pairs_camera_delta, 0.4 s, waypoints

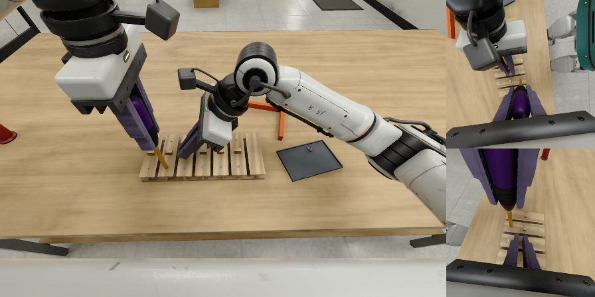R -95 5 447, -56 48 67, -1 -82 58, 11. L -140 -25 344, 1 57 82, 0 82 -57, 31. Base. Camera 425, 0 -58 -82

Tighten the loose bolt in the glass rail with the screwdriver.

R: position x=+0 y=+1 z=+2 rotation rx=-0.2 ry=+0.1 rz=-0.1 | L: position x=+0 y=+3 z=+4 rotation rx=-0.2 ry=+0.0 rz=+0.1 grip=-31 | base forward=+0 left=+0 turn_left=+0.0
